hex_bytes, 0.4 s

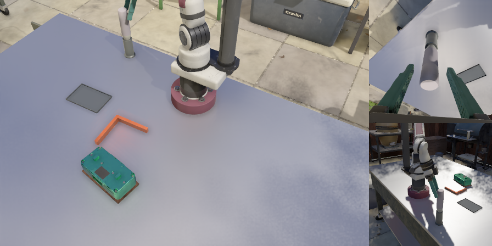R -225 732 1163, -32 94 -9, 28 1 -96, 62. Camera 936, -1 77 64, 100 1 0

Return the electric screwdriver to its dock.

80080C6EF800800800392
